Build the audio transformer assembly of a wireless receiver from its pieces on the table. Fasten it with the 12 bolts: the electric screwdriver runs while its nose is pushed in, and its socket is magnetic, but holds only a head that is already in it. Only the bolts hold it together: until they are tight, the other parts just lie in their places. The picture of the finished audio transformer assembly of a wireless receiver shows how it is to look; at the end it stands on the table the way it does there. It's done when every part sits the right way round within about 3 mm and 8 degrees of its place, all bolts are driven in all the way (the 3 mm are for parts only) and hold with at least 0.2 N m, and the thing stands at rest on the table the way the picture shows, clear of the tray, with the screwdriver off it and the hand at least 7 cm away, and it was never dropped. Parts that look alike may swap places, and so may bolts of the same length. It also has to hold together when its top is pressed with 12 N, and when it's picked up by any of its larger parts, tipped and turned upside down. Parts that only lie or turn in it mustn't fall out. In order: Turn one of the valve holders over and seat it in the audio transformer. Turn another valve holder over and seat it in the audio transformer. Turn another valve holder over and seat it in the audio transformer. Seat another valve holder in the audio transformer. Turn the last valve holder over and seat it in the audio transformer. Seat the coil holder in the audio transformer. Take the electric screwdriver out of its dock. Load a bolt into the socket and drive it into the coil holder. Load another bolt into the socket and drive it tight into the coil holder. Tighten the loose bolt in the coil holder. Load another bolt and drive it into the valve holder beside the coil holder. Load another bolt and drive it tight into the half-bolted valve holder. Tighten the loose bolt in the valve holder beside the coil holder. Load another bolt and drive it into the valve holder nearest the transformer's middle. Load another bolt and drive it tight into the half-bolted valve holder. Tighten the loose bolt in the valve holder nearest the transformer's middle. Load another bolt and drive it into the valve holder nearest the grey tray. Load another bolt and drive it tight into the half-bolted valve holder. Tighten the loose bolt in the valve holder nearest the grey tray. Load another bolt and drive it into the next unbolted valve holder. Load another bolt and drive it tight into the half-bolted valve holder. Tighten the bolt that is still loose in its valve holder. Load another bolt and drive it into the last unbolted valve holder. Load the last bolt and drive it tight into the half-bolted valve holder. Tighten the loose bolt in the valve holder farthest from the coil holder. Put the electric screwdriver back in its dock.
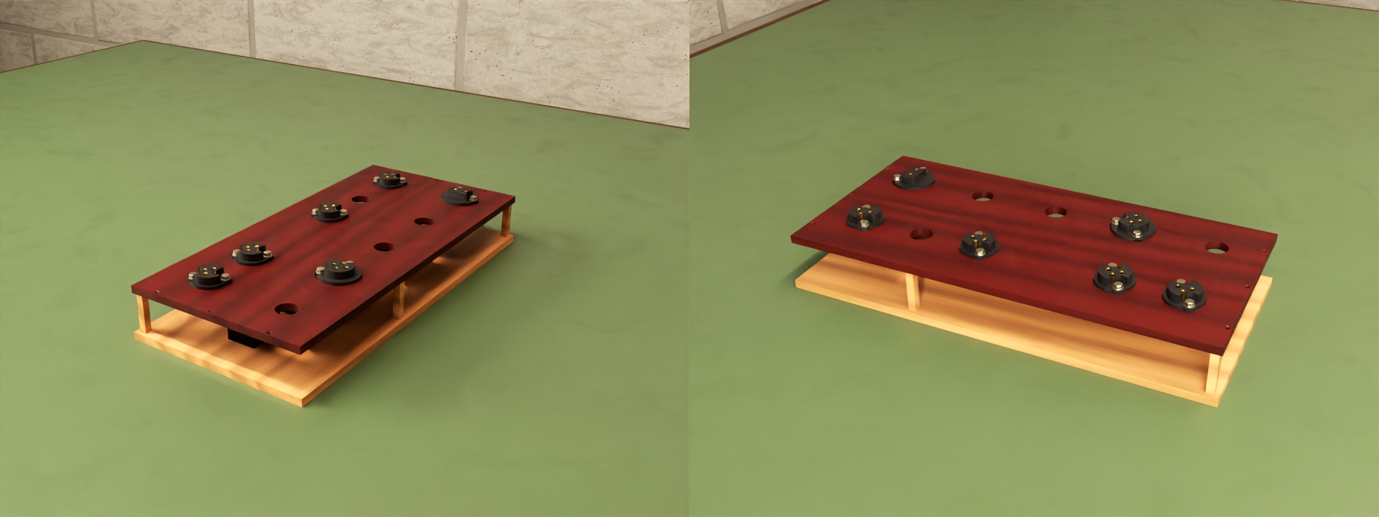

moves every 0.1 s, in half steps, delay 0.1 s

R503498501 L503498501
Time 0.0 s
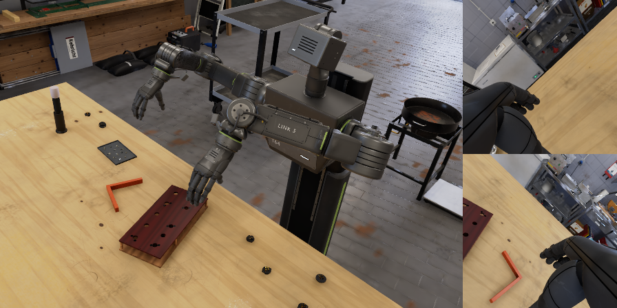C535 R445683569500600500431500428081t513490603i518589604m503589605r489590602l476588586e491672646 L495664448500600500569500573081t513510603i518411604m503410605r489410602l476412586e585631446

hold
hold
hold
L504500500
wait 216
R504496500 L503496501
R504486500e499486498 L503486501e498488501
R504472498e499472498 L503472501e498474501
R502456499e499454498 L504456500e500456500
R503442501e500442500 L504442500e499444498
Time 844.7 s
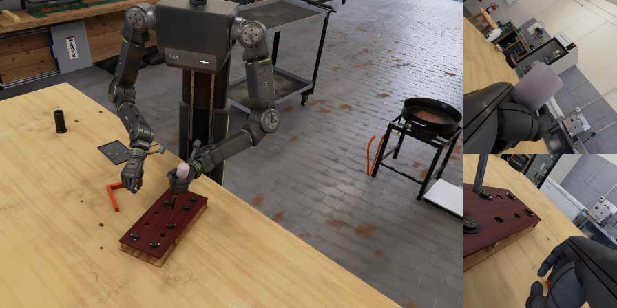C535 R435746539506598479473482405003t515529590i515551592m506537562r492534555l482533550e405702638 L465704504413480455456490589000t530447587i517470559m504471559r493475555l482475553e546698594

R459508600503522492500 L559508558525482536500
R459510600503522492500 L563510557524482537500
R460510602503520492500 L567514560525482536500
R460508602501520493500e479474594 L569518564525480536500m500492490l501491484
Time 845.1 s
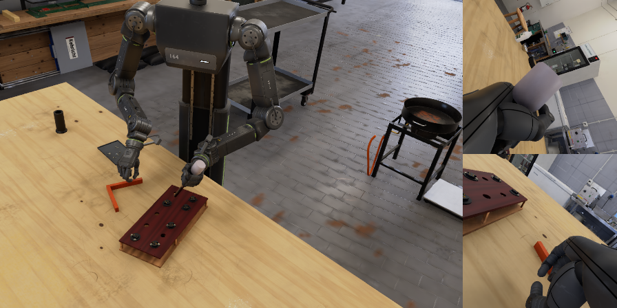C535 R428747556508598480460485410003t515529590i515551592m506537562r492534555l482533550e402701655 L475705513423470443452467582000t530447587i517470559m504471559r493475555l482475553e550700606

R461504603500518491500 L569526568526478534500
R463504602500516491500 L564538573527476531500
R463504602500514491500 L562548572528474528500
R464504601500514491500 L559554571530472527500
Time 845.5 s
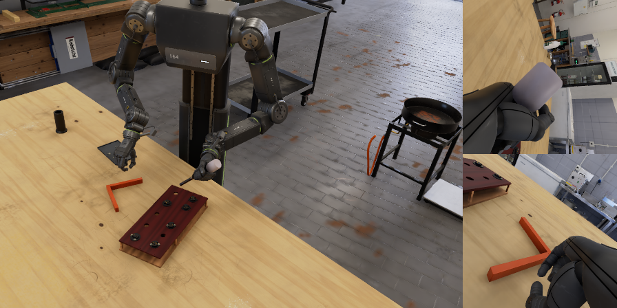C535 R421748573511597479450487414003t515529590i515551592m506537562r492534555l482533550e398696671 L487709524437466430452446569000t530447587i517470559m505471559r493475555l483475553e556700619

R466506601501514488500 L559556566531472525500l500492484
R471508600500512487500 L561558566531472525500
R475512600499510485500 L561558566532472524500
R478512601499510485500e494434575 L560558568532472524500
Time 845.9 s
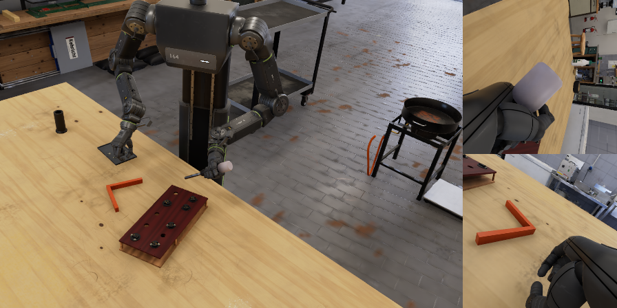C535 R415749590516596478442491419003t515529590i515551592m506537562r492534555l482533550e396687686 L498719535454471416452428551000t530447587i517470559m505471559r493475555l482475553e558699632

R479512599501508484500 L557556567531472525500l500492484
R480510596501508484500 L554556562530472523500
R483510581499506485500 L544546551526476520500
R486508561499504489500 L535536538519482515500
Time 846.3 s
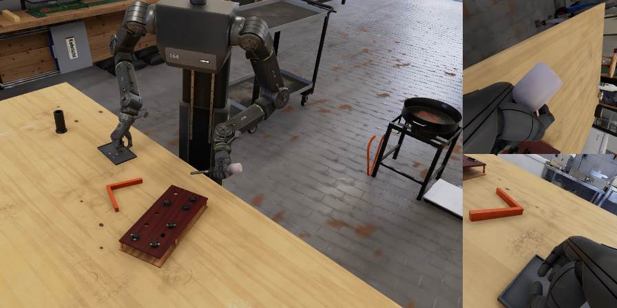C535 R412751606525594476438497422003t515529590i515551592m506537562r492534555l482533550e395676698 L508728546471482406457415530000t530447587i517470559m505471559r493475555l482475553e559696642

R492506538 L523520522512490510500r498491488
L512510510l499492484
hold
L502502499503498501500
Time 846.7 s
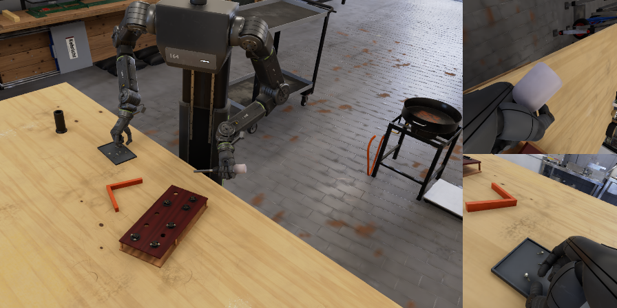C535 R410752615529593475437499423003t515529590i515551592m506537562r492534555l482533550e397670704 L513733550479488403461410520000t530447587i517470559m505471559r492475555l482475553e560694646

hold
hold
hold
hold
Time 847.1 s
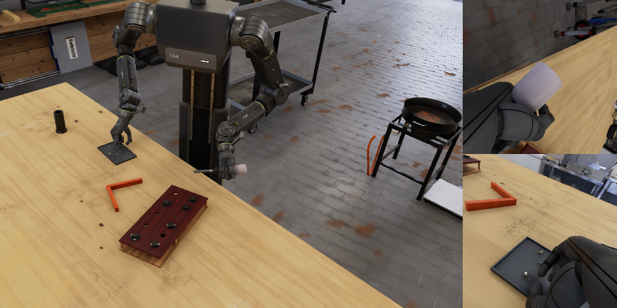C535 R410752615528593476436499423003t515529590i515551592m506537562r492534555l482533550e397670704 L514734550480488403461410519000t530447587i517470559m505471559r492475555l482475553e560694646

Lr499490489
Ll500491484
hold
hold
Lm500492489
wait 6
Lm500492490
hold
Lr499490488
hold
hold
R504502494502502499500
R510508484502504499500
R510512477502504499500
R510516472502504499500
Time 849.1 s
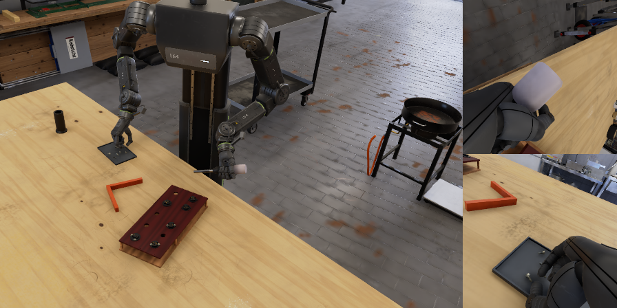C535 R411753613528593476435500424003t515529590i515551592m506537562r492534555l482533550e397671703 L514734550480488403461410519000t530447587i517470559m505471559r493475555l482475553e560694646

R505516479
R501516488500502500500
R498516496
R500514500
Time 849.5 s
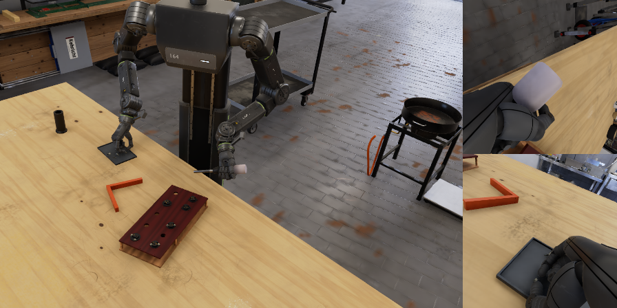C535 R412756610528593476434500425003t515529590i515551592m506537562r492534555l482533550e398676700 L514734550480488403461410519000t530447587i517470559m505471559r493475555l482475553e560694646

R501512502
hold
R500502500
Rt499500501i500499500 Lm499491490r499490489
Rt499503501i500495500
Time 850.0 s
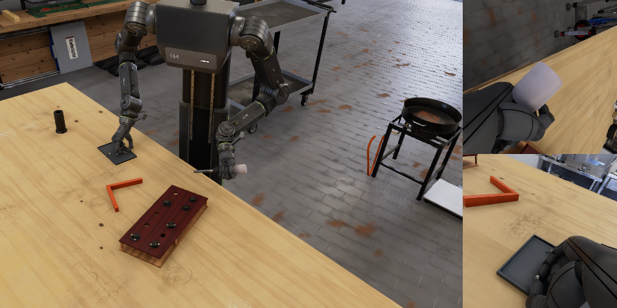C535 R412757610528593476434500425002t515529589i515551592m506537562r492534555l482533550e399677700 L514734550480488403461410519000t530447587i517470559m505471559r493475555l482475553e560694646

R502502499
Rt500503501i501495500
Rt500503501i501495500
Rt500499500i501498499
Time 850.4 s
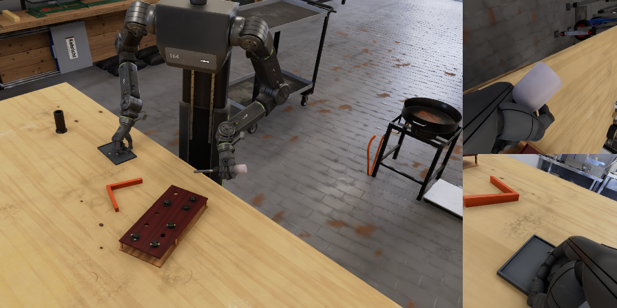C535 R412757610528593476434500425000t515532590i515546592m506537562r492534555l482533550e399677700 L514734550480488403461410519000t530447587i517470559m504471559r493475555l482475553e560694646

Rt499500500i500498499m500500498r500500499l501500499
Rt500501499i500498498r500500498l501501498
R498502501i500498499m500500497 Lm500491490
Rr500500498
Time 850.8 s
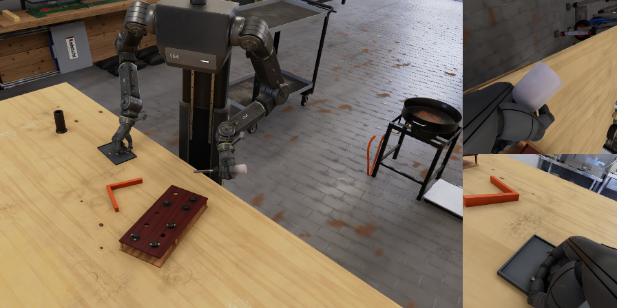C535 R412757610528593476434500425000t515533590i516544591m506537561r492534554l482533549e399677700 L514734550480488403461410519000t530447587i517470559m504471559r493475555l482475553e560694646

Rl500500499
R501502502
R501504502
Rt499501500
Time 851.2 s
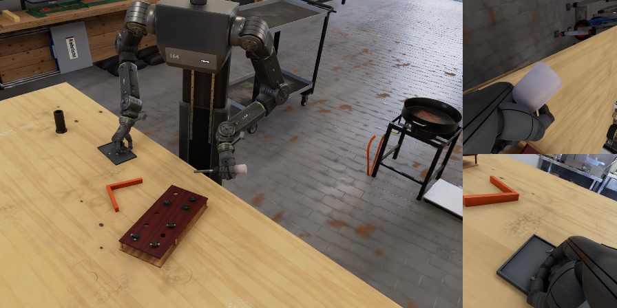C535 R412757610528593476434500425000t516533590i516544591m506537559r492534552l482533548e399677700 L514734550480488403461410519000t530447587i517470559m504471559r493475556l482475553e560694646

hold
R501500502
R501494502
R500486500
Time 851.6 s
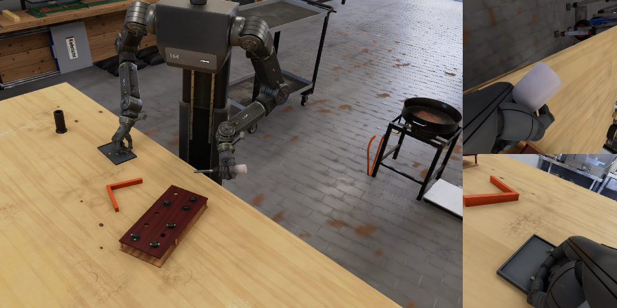C535 R412757610528593476434500425000t516533590i516544591m506537559r492534552l482533547e399677700 L514734550480488403461410519000t530447587i517470559m504471559r493475556l482475553e560694646

R498476501
R498472501e481484503
R497472499
R499478498
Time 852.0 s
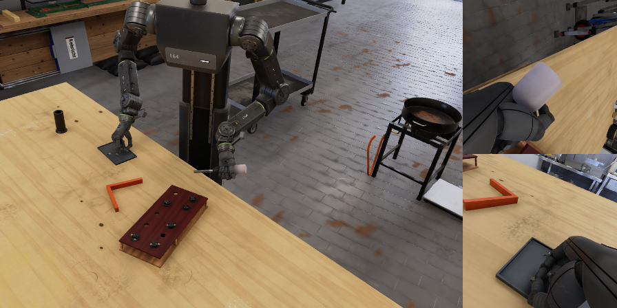C535 R411754611528593476434500425000t515533590i516544591m506537559r492534552l482533547e398675701 L514734550480488403461410519000t530447587i517470559m504471559r493475556l482475553e560694646

Rt500502499
hold
Ll500491485
hold
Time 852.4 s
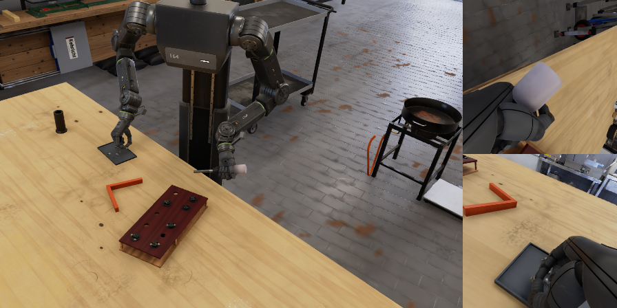C535 R411752611528593476434500425000t515533590i516544591m506537559r492534552l482533547e396673701 L514734550480488403461410519000t530447587i517470559m504471559r493475556l482475553e560694646

R500500500 Lm500492490r498491488
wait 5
Ri500499500 Lr499490488
hold
hold
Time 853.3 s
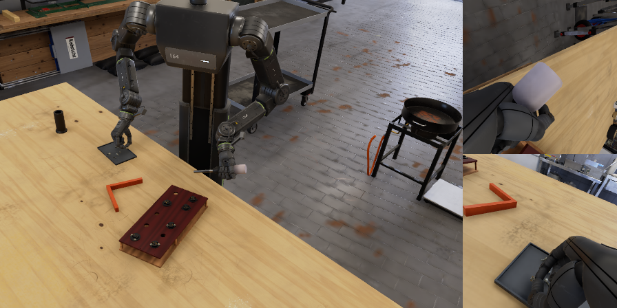C535 R411752611528593476434500425000t515533590i516544592m506537559r492534552l482533547e396673701 L514734550480488403461410519000t530447587i517470559m505471559r492475555l482475553e560694646

hold
Ri500498499 Ll500492485
hold
hold
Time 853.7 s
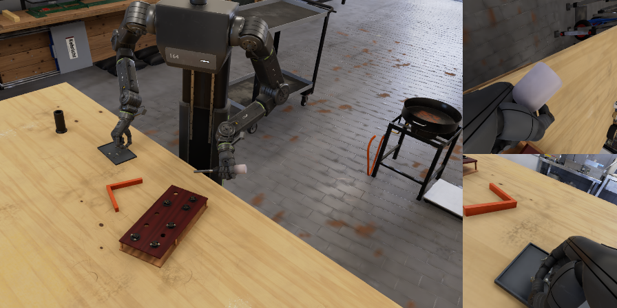C535 R411752611528593476434500425000t515533590i516544592m506537559r492534552l482533547e396673701 L514734550480488403461410519000t530447587i517470559m505471559r492475555l482475553e560694646

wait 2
Lr499490489
hold
Ll499492485
hold
R511500495500498500500 L498504501
R524500485500496500500t500502499m500500499 L495510503
R551500472500490500500l500500499 L488522504
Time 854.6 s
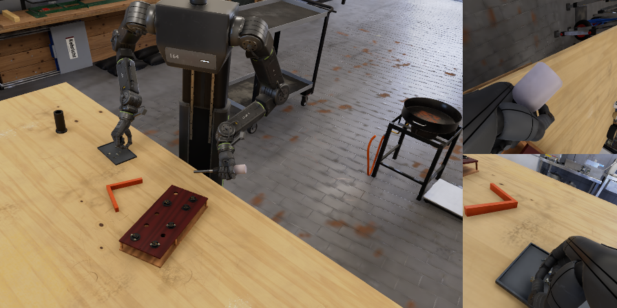C535 R412752610528593476435500424000t515533590i516544592m506537559r492534552l482533547e396674701 L513734550480488403461410519000t530447587i517470559m505471559r493475555l482475553e559694646

R575502457500484500500r499501499 L483530502
R592502444500478500500 L480534501l500492485
R602500436500474500500e509560439 L480532501
R605500433500474500500 L484526504
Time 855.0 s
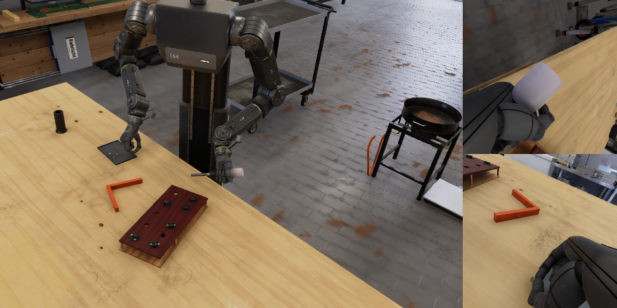C535 R424752603530593478442500419000t515533590i516544592m506537558r491535552l482533547e399680697 L511739551480488403461410519000t530447587i517470559m505471559r493475555l482475553e556696646

R607500432502474499500 L487518505
R607502432501474497500 L491510505
R608502434499472498500 L492506502
R608504434499472498500e534554417 L492506502
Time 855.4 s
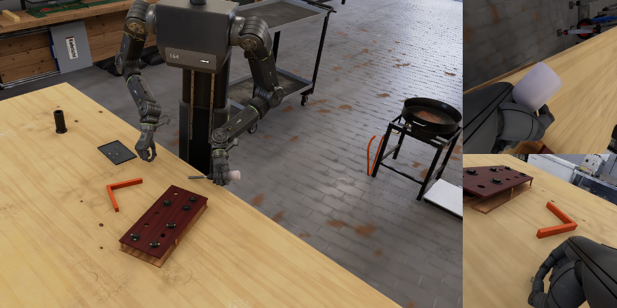C535 R442753591533593484454500411000t515533590i516544592m506537558r491535551l482533547e403691685 L508742551480488403461410519000t530447587i517470559m505471559r493475555l482475553e554697645

R609504433500472500500 L492506502
R606500434500474500500 L492506502
R601498439500476500500 L493504504
R583504451501480497500 L493504504
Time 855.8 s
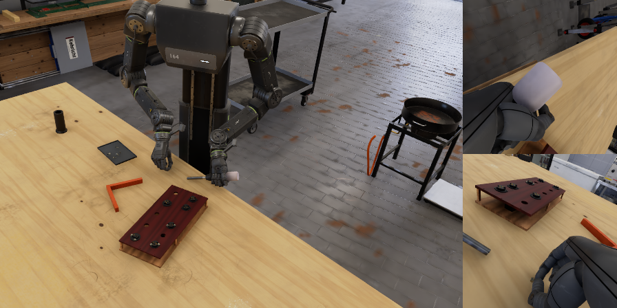C535 R461753580535593489469500405000t515533590i516544592m506537558r491535551l482533547e410700672 L507743552480488403461410519000t530447587i517470559m505471559r493475555l482475553e552698645

R562512464501486497500 L493504504
R534520478 Ll500491484
R515522490500496500500e505504479 L495502503
R504522498 L496502505
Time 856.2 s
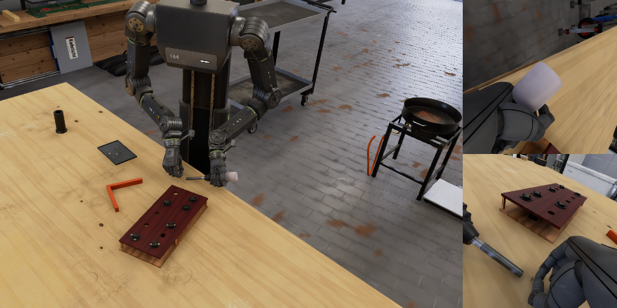C535 R470755575536593492476501403000t515533590i516544592m506537558r491535551l482533547e416703662 L506744552480488403461410519000t530447587i517470559m505471559r493475555l482475553e551698645

R498518501
R497514504
L499502503
hold
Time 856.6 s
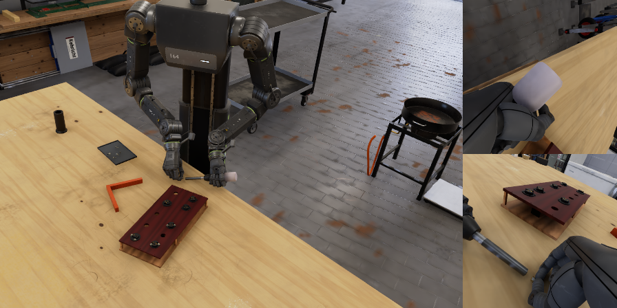C535 R471758574536593492477501403000t515533590i516544592m506537558r491535551l482533547e416703661 L506744552480488403461410519000t530447587i517470559m505471559r493475555l482475553e551698645

R499504503
R498502501
Lr499491488
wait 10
Ll500492485
hold
hold
hold
Rt500503498
Rt501505498i501497499m500500499r500500499l500501499 L496498502
